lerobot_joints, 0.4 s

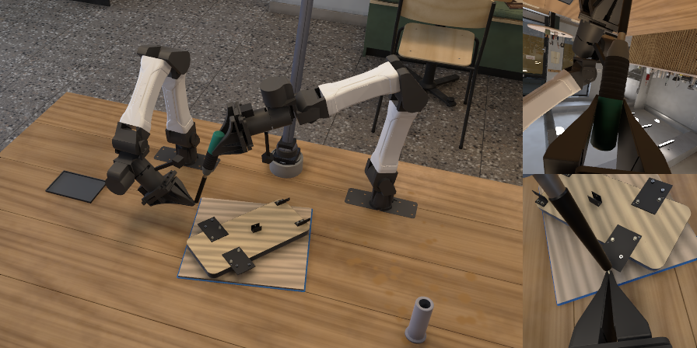R joints -3 5 125 53 46 83, 324 -164 90, 0 69 -72, 100 4 3, 1. L joints 59 -8 113 -1 87 -2, 294 -99 260, 46 -86 -24, 88 47 1, 30. Camera 1355 363 1150, -73 -24 -64, -32 95 1
{"right_j1.pos": -3.1, "right_j2.pos": 5.4, "right_j3.pos": 124.6, "right_j4.pos": 53.3, "right_j5.pos": 46.1, "right_j6.pos": 82.7, "right_grip.pos": 2, "left_j1.pos": 58.7, "left_j2.pos": -8.0, "left_j3.pos": 113.1, "left_j4.pos": -1.5, "left_j5.pos": 87.0, "left_j6.pos": -1.5, "left_grip.pos": 39}

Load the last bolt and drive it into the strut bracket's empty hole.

{"right_j1.pos": -1.7, "right_j2.pos": 15.1, "right_j3.pos": 112.5, "right_j4.pos": 66.2, "right_j5.pos": 49.3, "right_j6.pos": 70.9, "right_grip.pos": 0, "left_j1.pos": 54.1, "left_j2.pos": -6.7, "left_j3.pos": 111.5, "left_j4.pos": -0.2, "left_j5.pos": 73.2, "left_j6.pos": -8.5, "left_grip.pos": 26}
